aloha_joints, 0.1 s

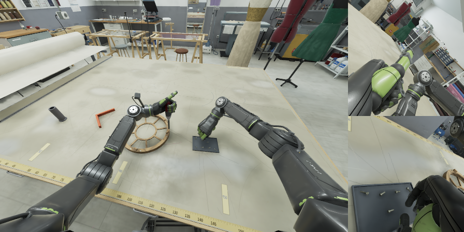R joints 63 27 -68 50 104 -97 -111, 493 -183 787, -5 5 -100, -66 75 7, 5, tips 17 33 107, 18 62 108, 7 44 74, -10 40 66, -21 39 59. L joints 37 13 -24 75 104 -57 15, 539 -28 983, -38 -93 -3, -92 38 -4, 0, tips 65 -95 79, 23 -33 65, 5 -31 66, -11 -31 66, -29 -45 76. Torso joints 394. Base. Head 0 45. Camera 106 -1 1365, 70 0 -71, 0 -100 0
[0.639, 0.222, -0.415, 1.315, 1.823, -0.991, 0.265, 0.00, 0.065, -0.095, 0.079, 0.023, -0.033, 0.065, 0.005, -0.031, 0.066, -0.011, -0.031, 0.066, -0.029, -0.045, 0.076, 1.104, 0.468, -1.192, 0.876, 1.820, -1.690, -1.944, 0.05, 0.017, 0.033, 0.107, 0.018, 0.062, 0.108, 0.007, 0.044, 0.074, -0.010, 0.040, 0.066, -0.021, 0.039, 0.059, 0.394, 0.000, 0.000, 0.000, 0.001, 0.787]

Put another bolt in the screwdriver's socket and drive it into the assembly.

[0.639, 0.224, -0.418, 1.318, 1.820, -0.990, 0.264, 0.00, 0.064, -0.096, 0.079, 0.022, -0.036, 0.061, 0.005, -0.035, 0.059, -0.011, -0.034, 0.060, -0.029, -0.045, 0.074, 1.104, 0.468, -1.192, 0.877, 1.820, -1.690, -1.943, 0.05, 0.017, 0.033, 0.107, 0.018, 0.062, 0.108, 0.007, 0.044, 0.074, -0.010, 0.040, 0.066, -0.021, 0.039, 0.058, 0.394, 0.000, 0.000, 0.000, 0.001, 0.787]
